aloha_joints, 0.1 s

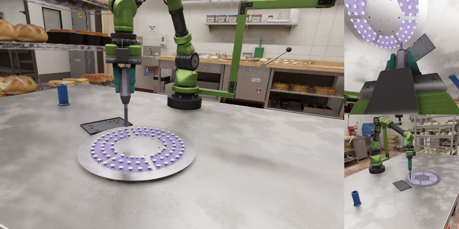R joints 15 25 13 94 -27 73 -50, 435 -39 147, -1 0 -100, 48 -88 -1, 30. Camera 933 319 263, -88 -36 -30, -39 92 5
[0.264, 0.430, 0.227, 1.643, -0.465, 1.282, -0.871, 0.32]

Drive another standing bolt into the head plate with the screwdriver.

[0.266, 0.423, 0.227, 1.632, -0.470, 1.304, -0.883, 0.00]
